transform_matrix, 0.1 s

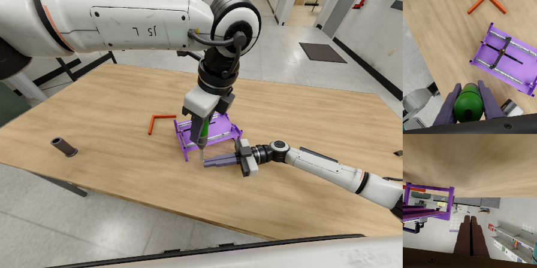R 395 -48 79, 0 98 -18, -100 0 0, 2. L 407 -23 240, 12 18 -98, 80 -60 -1, 36. Base. Head -5 50. Camera 147 -7 541, 64 -6 -76, -9 -100 0
right matrix: 0.000 -1.000 0.001 0.395 -0.178 0.001 0.984 -0.048 -0.984 0.000 -0.178 0.079; gripper: 0.002
left matrix: 0.590 0.798 0.123 0.407 0.778 -0.603 0.175 -0.023 0.214 -0.008 -0.977 0.240; gripper: 0.036
base: 0.000 0.000 0.000
head: -0.088 0.867

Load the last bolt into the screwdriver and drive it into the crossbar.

right matrix: 0.000 -1.000 0.001 0.395 -0.178 0.001 0.984 -0.048 -0.984 0.000 -0.178 0.080; gripper: 0.000
left matrix: 0.590 0.798 0.123 0.405 0.778 -0.603 0.175 -0.026 0.214 -0.008 -0.977 0.241; gripper: 0.000
